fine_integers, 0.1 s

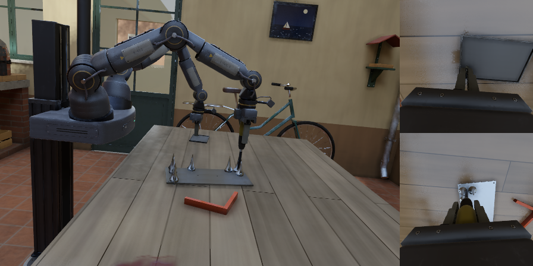R 645 -148 147, 1 0 -100, 16 -99 0, 35. L 456 411 15, -1 0 -100, -10 -99 0, 4. Base. Camera 482 -1251 415, 0 97 -23, 100 2 9
64525,-14793,14725,-31265,-2584,-92,3454,45644,41061,1511,-31367,1632,158,411,0,0,0

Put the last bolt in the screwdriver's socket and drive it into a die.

64466,-14805,14128,-31283,-2572,-93,34,45653,40975,1323,-31380,1646,168,0,5,-1,-2
